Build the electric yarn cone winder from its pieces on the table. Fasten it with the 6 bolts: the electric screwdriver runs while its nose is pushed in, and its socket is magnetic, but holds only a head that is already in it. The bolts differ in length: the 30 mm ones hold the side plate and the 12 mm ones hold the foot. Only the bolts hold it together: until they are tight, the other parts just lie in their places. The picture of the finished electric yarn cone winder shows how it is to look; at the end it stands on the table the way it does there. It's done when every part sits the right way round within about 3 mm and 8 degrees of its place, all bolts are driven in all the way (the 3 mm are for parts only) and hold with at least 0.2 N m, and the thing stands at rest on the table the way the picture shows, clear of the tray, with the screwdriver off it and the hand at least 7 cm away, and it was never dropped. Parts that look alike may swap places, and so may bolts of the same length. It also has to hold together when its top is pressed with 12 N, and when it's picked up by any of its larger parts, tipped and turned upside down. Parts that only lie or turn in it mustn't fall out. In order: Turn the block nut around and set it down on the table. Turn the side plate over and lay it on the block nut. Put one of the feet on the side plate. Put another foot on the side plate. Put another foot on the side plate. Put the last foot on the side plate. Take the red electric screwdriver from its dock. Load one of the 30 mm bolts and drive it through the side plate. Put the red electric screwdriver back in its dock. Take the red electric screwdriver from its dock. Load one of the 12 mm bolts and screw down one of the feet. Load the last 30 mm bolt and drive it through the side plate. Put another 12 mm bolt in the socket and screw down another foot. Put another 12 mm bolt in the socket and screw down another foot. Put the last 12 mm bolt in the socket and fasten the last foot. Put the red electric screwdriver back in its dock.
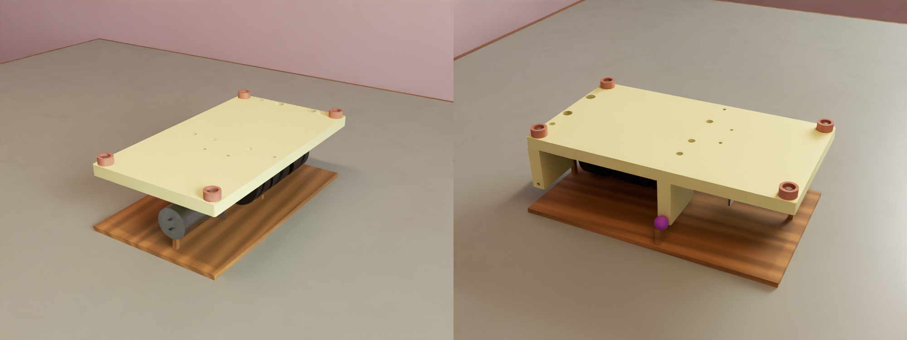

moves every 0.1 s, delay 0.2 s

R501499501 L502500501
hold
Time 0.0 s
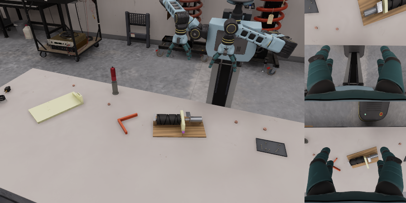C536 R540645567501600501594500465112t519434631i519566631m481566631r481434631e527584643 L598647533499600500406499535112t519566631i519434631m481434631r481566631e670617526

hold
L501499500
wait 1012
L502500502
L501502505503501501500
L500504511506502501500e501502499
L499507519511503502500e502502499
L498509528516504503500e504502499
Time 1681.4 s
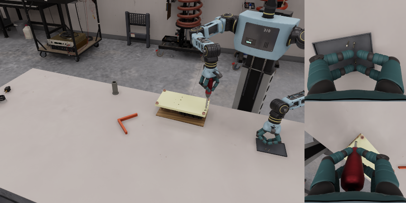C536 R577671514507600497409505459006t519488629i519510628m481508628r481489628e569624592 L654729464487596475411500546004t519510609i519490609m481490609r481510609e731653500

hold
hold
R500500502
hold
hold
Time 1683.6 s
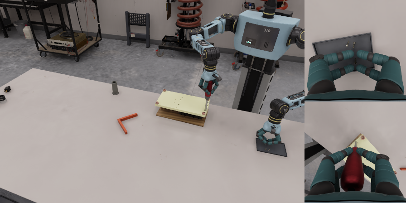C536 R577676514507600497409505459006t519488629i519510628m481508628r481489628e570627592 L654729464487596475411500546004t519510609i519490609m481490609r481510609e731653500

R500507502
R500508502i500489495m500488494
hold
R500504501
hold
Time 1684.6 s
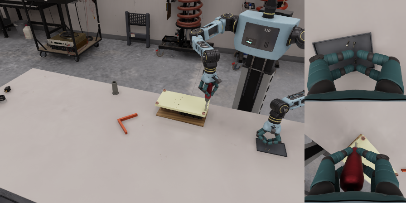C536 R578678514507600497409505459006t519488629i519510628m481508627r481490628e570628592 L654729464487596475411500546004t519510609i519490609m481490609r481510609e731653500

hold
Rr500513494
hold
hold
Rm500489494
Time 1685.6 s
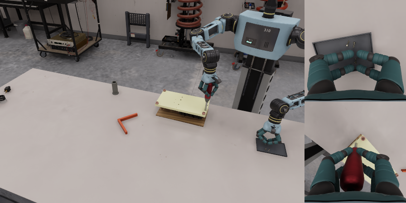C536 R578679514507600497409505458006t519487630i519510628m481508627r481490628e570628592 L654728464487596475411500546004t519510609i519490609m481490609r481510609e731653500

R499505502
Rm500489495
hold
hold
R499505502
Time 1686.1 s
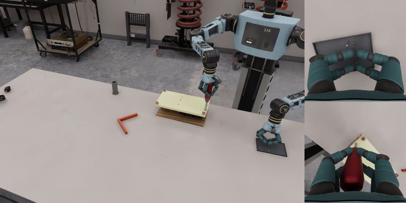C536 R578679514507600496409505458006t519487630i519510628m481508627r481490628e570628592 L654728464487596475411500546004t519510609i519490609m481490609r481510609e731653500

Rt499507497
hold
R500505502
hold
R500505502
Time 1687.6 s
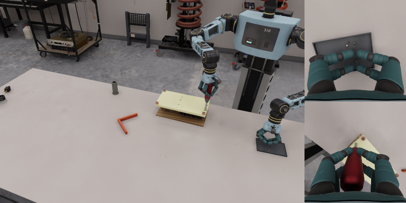C536 R578679514507600496409504459006t519488629i519510628m481508627r481490628e570629592 L654728464487596475411500546004t519510609i519490609m481490609r481510609e731653500

R499506502
hold
hold
hold
hold
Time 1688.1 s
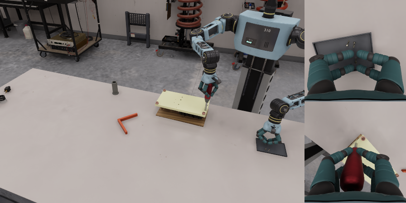C536 R578679514507600496409504459006t519488629i519510628m481508627r481490628e570629592 L654728464487596475411500546004t519510609i519490609m481490609r481510609e731653500

hold
hold
hold
hold
R500506502
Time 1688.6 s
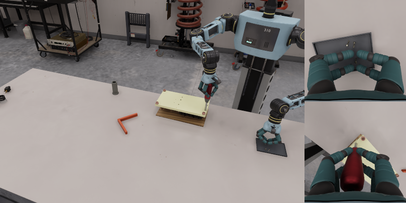C536 R578679514507600496409504459006t519488629i519510628m481508627r481490628e570629592 L654728464487596475411500546004t519510609i519490609m481490609r481510609e731653500

hold
hold
hold
hold
hold
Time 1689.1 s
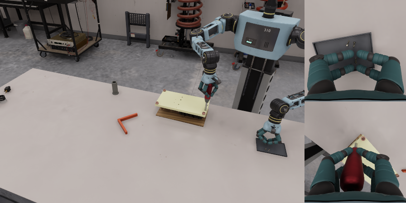C536 R578680514506600496409504459006t519488629i519510628m481508627r481490628e570629592 L654728464487596475411500546004t519510609i519490609m481490609r481510609e731653500

hold
hold
Rt499509496i500489495m500490496r500511495
hold
R500506502
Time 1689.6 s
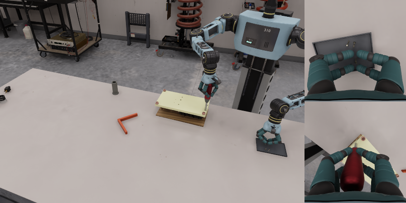C536 R578680514506600496409504458007t519487629i519510628m481509627r481491628e570629592 L654728464487596475411500546004t519510609i519490609m481490609r481510609e731653500

hold
Rt499508497
hold
hold
hold
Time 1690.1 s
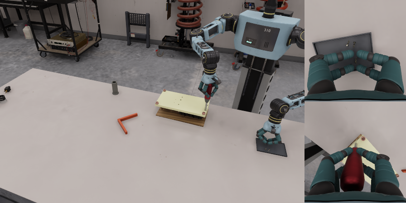C536 R578680514506600496409504458006t519487629i519510628m481508627r481490628e570629592 L654728464487596475411500546004t519510609i519490609m481490609r481510609e731653500

hold
hold
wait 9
Re562589480
hold
hold
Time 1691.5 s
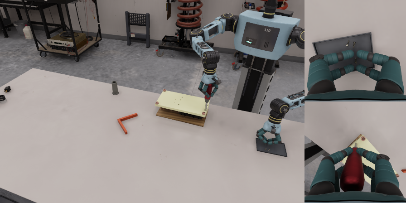C536 R578679513505600496410503456007t519487629i519510628m481508627r481490628e571631591 L654728464487596475411500546004t519510609i519490609m481490609r481510609e731653500

Ri500487494
hold
hold
hold
R498505503
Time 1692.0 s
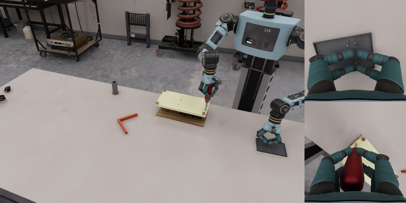C536 R578680514507600496409504458007t519487629i519510628m481508627r481490628e585651587 L654728464487596475411500546004t519510609i519490609m481490609r481510609e731653500

hold
hold
hold
hold
hold
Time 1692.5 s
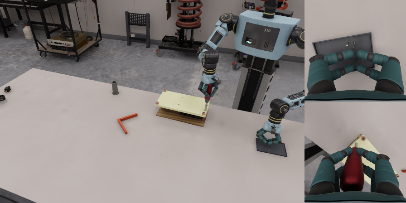C536 R578680514507600496409504459007t519487629i519510628m481508627r481490628e585651587 L654728464487596475411500546004t519510609i519490609m481490609r481510609e731653500

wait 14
Rr500512495
hold
hold
hold
hold
hold
hold
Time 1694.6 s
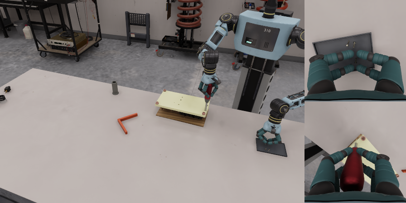C536 R578680514507600496409504459007t519487629i519510628m481508627r481490628e585651587 L654728464487596475411500546004t519510609i519490609m481490609r481510609e731653500

hold
hold
hold
hold
hold
hold
hold
hold
hold
hold
hold
hold
hold
hold
hold
hold
hold
hold
hold
hold
hold
hold
hold
hold
Rr500512494
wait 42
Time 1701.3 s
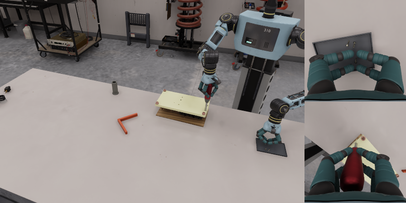C536 R578680514507600496409504459007t519487629i519510628m481508627r481490628e585651587 L654728464487596475411500546004t519510609i519490609m481490609r481510609e731653500

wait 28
Rr501513494
hold
hold
hold
hold
Ri501488495
Ri501488495
Ri501488495
Ri501488495
Ri501488495
Ri501488495r501513494
Ri501488495r501513494
Ri501488495r501513494
Ri501488495r501513494
R500499502i501488495r501513494 L497503498500501500500e496499498
R499489502i501488495r501513494 L494508495500504500500
R499476502i501488495m501490495r501513494e492485497 L493512494
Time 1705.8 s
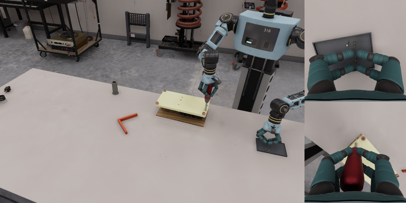C536 R578680514507600496409504459007t519487629i519510628m481508627r481490628e585651587 L654729464487596475411500546004t519510609i519490609m481490609r481510609e731653500

R498464503i501488495m501490495r501513494e486475497 L495513496500503500500
R499463504m501490495r501513494 L498509500
R500474504i501488494m501490495r501513494e490481498
Ri501487494m501490495r501513494
Ri501487494m501490495
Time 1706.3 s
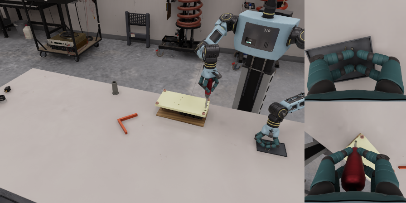C536 R577670515506600497409504459007t519487629i519511629m481508628r481490628e581645587 L652733462486596476413500549004t519510609i519490609m481490609r481510609e728654500

R500498501i501487494m501490495
Ri501487494m501490495r501512494
Ri501487494m501490495r501512494 Lm500499501
Ri501487494m501490495r501512494 Lr500501501
Ri501487494m501490495r501513494 Lm500498501
Rt499507497i501487494m501490495r501513494
Ri501487494m501490495r501512494
Ri501487494m501490495r501512494 Lr500501502
Ri501487494m501490495r501512494 Lm500498502
Ri501487494m501490495r501513494
Ri501487494m501490495r501513494
Ri501487494m501490495r501512494 L501501500r500502502
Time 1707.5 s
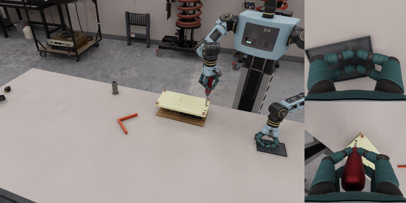C536 R577669515507600497409505459007t519487629i519511629m481508628r481490628e581643587 L652733462486596476413500549004t519510609i519490609m481490609r481510609e728654500

Ri501487494m501490495r501512494
Ri501487494m501490495r501512494 Lm500498502
Ri501487494m501490495r501512494
Ri501487494m501490495r501512494
Ri501487494m501490495r501512494
Ri501487494m501490495r501512494 Lr500503502
Ri501487494m501490495r501512494 Lr500503503
Ri501487494m501490495r501512494 Lm500498503
Ri501487494m501490495r501512494
Ri501487494m501490495r501512494
Ri501487494m501490495r501512494
Ri501487494m501490495r501512494
Ri501487494m501490495r501512494
Ri501487494m501490495r501512494
Ri501487494m501490495r501512494
Ri501487494m501490495r501512494 Lm500497502
Ri501487494m501489495r501512494
Ri501487494m501489495r501512494
Ri501487494m501489495r501512494
Ri501487494m501490495r501512494 Lr500503503
Ri501487494m501490495r501512494
Ri501487494m501490495r501512494
Ri501487494m501489495r501512494
Ri501487494m501489495r501512494
Ri501487494m501489495r501512494
Ri501487494m501489495r501512494
Ri501487494m501489495r501512494
Ri501487494m501489495r501512494
Ri501487494m501489495r501512494
Ri501487494m501489495r501512494
Ri501487494m501489495r501512494 Lt500495500i500505500m500504501r500496501
Ri501487494m501489495r501512494 L501503501m500505500
Ri501487493m501489494r501512494 Lt500495500r500495500
Ri501487493m501489494r501512494 L501504501t500499500i500501500m500501500r500499500
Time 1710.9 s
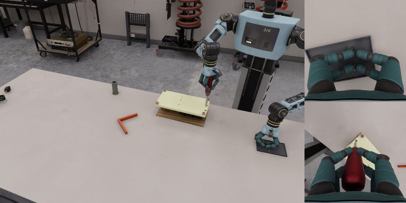C536 R577669515507600497409505459007t519487629i519511629m481508628r481490628e581643587 L652733462486596476413500549000t519507609i519492609m481492609r481508609e728654500

Rt499507498i501487493m501489494r501512494 Lt500498498i500504497m500503498r500497498
Ri501487494m501490495r501513494 Lt500496497i500506496m500505497r500495497
Ri501487494m501490495r501513494 Lt500496497i500506495
Rt499507497i501487494m501490495r501513494 Lt500497498i500505497m500503499
Ri501487494m501490495r501513494 L501501501t500497498m500504499
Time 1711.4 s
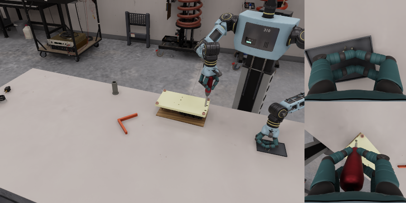C536 R577669515507600497409505459007t519487630i519511628m481508628r481490628e581643587 L652733462486596476413500549000t519505609i519494609m481495607r481505607e727654500

Ri501487494m501490495r501513494 Li500505496m500504498
Ri501487494m501490495r501513494 L500500502
Ri501487494m501490495r501513494 L499500503500497501500m500504498r500496498
Ri501487494m501490495r501513494 L498499505500494501500
Ri501487494m501490495r501513494 L497500507499490500500
Ri501487494m501490495r501513494 L495500509499487500500
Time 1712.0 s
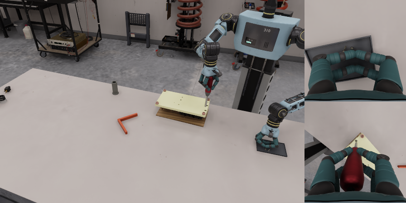C536 R577669514507600497409505459007t519487630i519511628m481508628r481490628e581644587 L652733463487596476412499547000t519505609i519494609m481495607r481505607e728654500

Ri501487494m501490495r501513494 L494500510499485500500
Ri501487494m501490495r501513494 L494500510500485500500
Ri501487494m501490495r501513494 L495500509500487500500
Ri501487494m501490495r501513494 L496500508500490500500i500505497
Ri501487494m501490495r501513494 Lt500499499i500502498m500501499r500499499
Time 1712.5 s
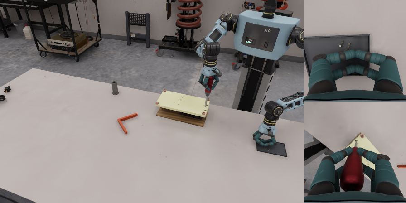C536 R577669515507600497409505459007t519487630i519511628m481508628r481490628e581644587 L650733466491596474405500530000t519505609i519494609m481495607r481505607e725657501

Ri501487494m501490495r501513494 Lt500503500i500498500m500497501r500503501
Ri501487494m501490495r501513494 Lt500505500i500496500m500495501r500505501
Ri501487494m501490495r501513494 Lm500495502r500506502
Ri501487494m501490495r501513494 Lm500495502r500506502
Ri501487494m501490495r501513494 Lm500495502
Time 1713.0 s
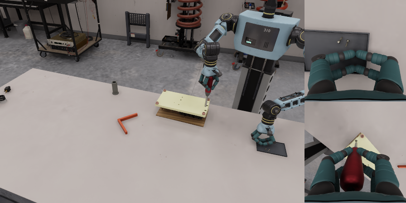C536 R577669515507600497409505459007t519487630i519511628m481508628r481490628e581644587 L649733467493596473403500525002t519510609i519491609m481492607r481508607e724657501

Ri501487494m501490495r501513494 Lm500496502r500504502
Ri501487494m501490495r501513494 Lm500496503r500504503
Ri501487494m501490495r501513494 L500501501501500500500
Ri501487494m501490495r501513494 L500501501503500499500r500503503
Ri501487494m501490495r501513494 L500502501505500499500m500497503r500503503
Ri501487494m501490495r501513494 L500503500506500498500
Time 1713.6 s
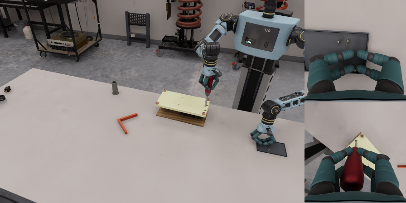C536 R577669515507600497409505459007t519487630i519511628m481508628r481490628e581643587 L649733467493596475403500526004t519510609i519490609m481490608r481511608e724657501

Ri501487494m501490495r501513494 L500503500507500498500m500497503r500503503
Ri501487494m501490495r501513494 L500504500508500498500
Ri501487494m501490495r501513494 L500504500508500498500
Ri501487494m501490495r501513494 L500504500508501498500m500497504r500502504
Ri501487494m501490495r501513494 L500505500508501498500
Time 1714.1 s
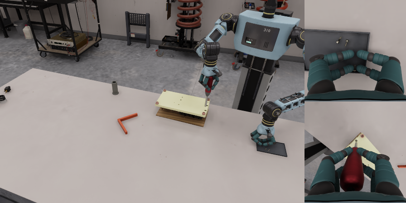C536 R577669515507600497409505459007t519487630i519511628m481508628r481490628e581643587 L649734467496599485403500526004t519510609i519490609m481489608r481511608e721657501

Ri501487494m501490495r501513494 L500505500507500498500m500498504
Ri501487494m501490495r501513494 L500505500506500498500
Ri501487494m501490495r501513494 L501504500504500499500
Ri501487494m501490495r501513494 L501504500
Ri502487494m501490495r501513494 L501504500501500500500
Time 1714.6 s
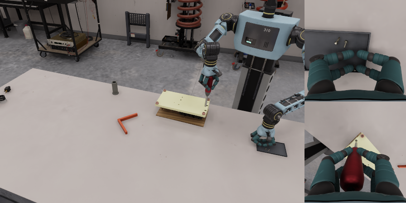C536 R577669515507600497409505459007t519487630i519511628m481508628r481490628e581643587 L649734467498600495403499526004t519510609i519490609m481489609r481510609e717657501

Ri502487494m501490495r501513493
Ri502487494m502490495r502513493
Ri502487494m502490495r502513493
Ri502487494m502490495r502513494
Ri502487494m502490495r502513494
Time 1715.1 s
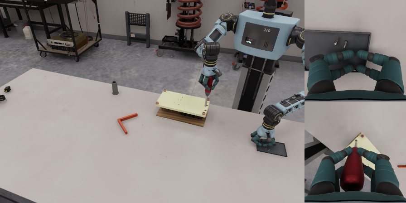C536 R577669515507600497409505459007t519487630i519511628m481508628r481490628e581643587 L649734467498600497403499526004t519510609i519490609m481489609r481510609e717657500

Ri502487494m502490495r502513494
Ri502487494m502490495r502513494
Ri502487494m502490495r502513494
Ri502487494m502490495r502513494 Lm500499503
Ri502487494m502490495r502513494
Ri502487494m502490494r502513493
Ri502487494m502490494r502513493
Ri502487494m502490495r502513494
Ri502487494m502490495r502513494 Lr500503503
Ri502487494m502490495r502513494
Ri502487494m502490495r502513494
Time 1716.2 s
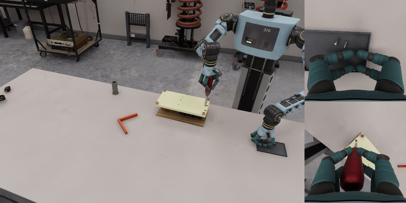C536 R577668515507600497409505459007t519487630i519511628m481508627r481490628e581643587 L649734467498600497404499526004t519510609i519490609m481490609r481511609e717657500

Ri502487494m502490495r502513494
Ri502487494m502490495r502513494
Ri502487494m502490495r502513494
Ri502487494m502490495r502513494
Ri502487494m502490495r502513494 Lm500498503
Ri502487494m502490495r502513494
Ri502487494m502490495r502513494
Ri502487494m502490495r502513493
Ri502487494m502490495r502513493 Lr500502503
Ri502487494m502490495r502513494
Ri502487494m502490495r502513494 Lm500497503
Ri502487494m502490495r502513494
Ri502487494m502490495r502513494
Ri502487494m502490495r502513494
Ri502487494m502490495r502513494
Ri502487494m502490495r502513493
Ri502487494m502490495r502513493
Ri502487494m502490495r502513493
Ri502487494m502490495r502513494
Ri502487494m502490495r502513494
Ri502487494m502490495r502513494
Ri502487494m502490495r502513494
Ri502487494m502490496r502513494
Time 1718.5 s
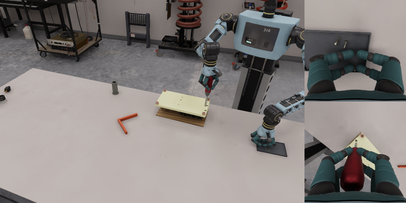C536 R577668515507600497409505459007t519487630i519511628m481508627r481490628e581643587 L649734467498600497403499526004t519510609i519490609m481490609r481510609e717657500

Ri502487494m502490496r502513494
Ri502487494m502490495r502513494
Ri502487494m502490495r502513494
Ri502487494m502490495r502513494 Lr500503503
Ri502487494m502490495r502513494
Ri502487494m502490495r502513494
Rt498507497i502487494m502490495r502513494
Ri502487494m502490495r502513494
Ri502487494m502490495r502513494
Ri502487494m502490495r502513494
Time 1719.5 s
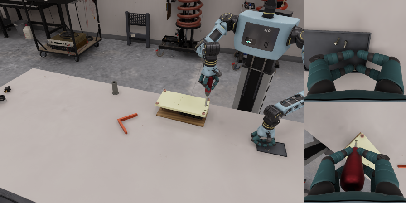C536 R577668515507600497409505459007t519487630i519511628m481508628r481490628e581643587 L649734467498600497404499526004t519510609i519490609m481490609r481510609e717657500

Ri502487494m502490495r502513494
Ri502487494m502490495r502513494
Ri502487494m502490495r502513494
Ri502487494m502490495r502513494
Ri502487494m502490495r502513494
Ri502487494m502490495r502513494
Ri502487494m502490495r502513494
Ri502487494m502490495r502513494
Ri502487494m502490495r502513494
Ri502487494m502490495r502513494
Ri502487494m502490495r502513494
Ri502487494m502490495r502513494
Ri502487494m502490495r502513494
Ri502487494m502490495r502513494
Ri502487494m502490495r502513494
Ri502487494m502490495r502513494
Ri502487494m502490495r502513494
Ri502487494m502490495r502513494
Ri502487494m502490495r502513494
Ri502487494m502490495r502513494
Ri502487494m502490495r502513494
Ri502487494m502490495r502513494
Ri502487494m502490495r502513494
Ri502487494m502490495r502513494
Ri502487494m502490495r502513493
Ri502487494m502490495r502513493
Ri502487494m502490495r502513494
Ri502487494m502490495r502513494
Ri502487494m502490495r502513494
Ri502487494m502490495r502513494
Ri502487494m502490495r502513494
Ri502487494m502490495r502513494
Ri502487494m502490495r502513494
Ri502487494m502490494r502513493
Ri502487494m502489494r502513493
Ri502487494m502489495r502513494
